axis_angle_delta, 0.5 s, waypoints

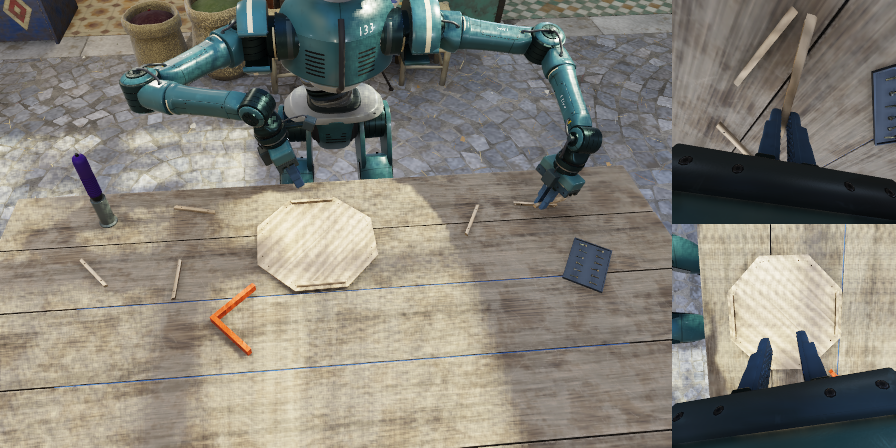R 408 -128 241, -1 33 -94, 98 21 6, 30. L 384 513 75, 2 -21 -98, 93 36 -6, 9. Base. Camera 1293 -118 1064, -66 6 -75, 9 100 0

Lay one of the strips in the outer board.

right position: 2.0 3.3 -2.0; rotation: 0.22 0.40 -0.89 42.7
left position: 1.4 -11.7 1.6; rotation: -0.29 -0.25 -0.92 25.7; gripper: 0.0
